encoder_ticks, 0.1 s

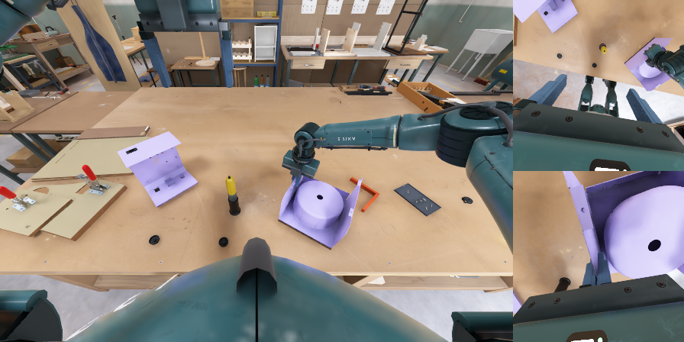R joints 92 26 -117 79 -84 64 84, 524 -146 146, 1 1 -100, -53 -85 -1, 1. L joints 113 25 -77 80 -72 115 -118, 461 112 523, 0 0 -100, 0 -100 0, 110. Torso joints 467. Base. Head 0 46. Camera 111 -1 636, 69 0 -72, 0 -100 0
3091,2340,716,2950,1098,2772,3004,1,3331,2328,1174,2957,1230,3357,703,110,467,0,0,2048,2049,2572

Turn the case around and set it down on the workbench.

3095,2324,702,2925,1103,2792,3065,0,3334,2329,1175,2959,1233,3359,705,110,464,0,0,2048,2049,2570
